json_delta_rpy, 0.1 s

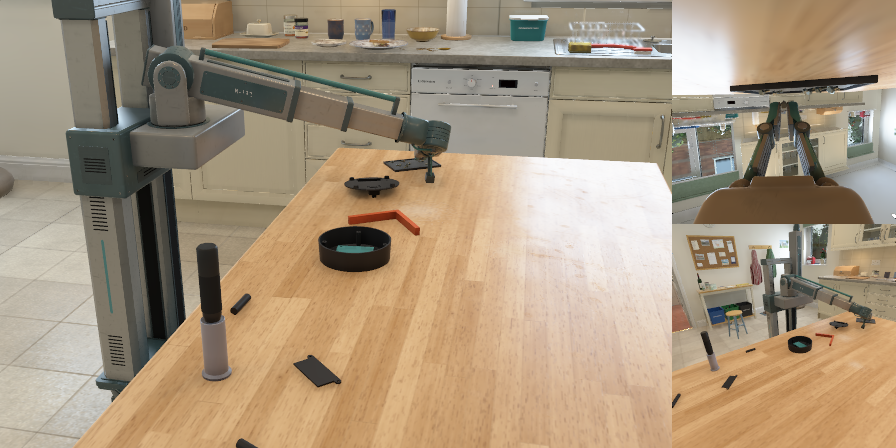R 632 384 38, -29 83 -48, -94 -33 0, 8. Base. Camera 935 -1843 674, -23 91 -36, 97 24 -2

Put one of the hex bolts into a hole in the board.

{"arm": {"position": {"x": 0.0, "y": -1.0, "z": 4.5}, "grip": 0.00}}
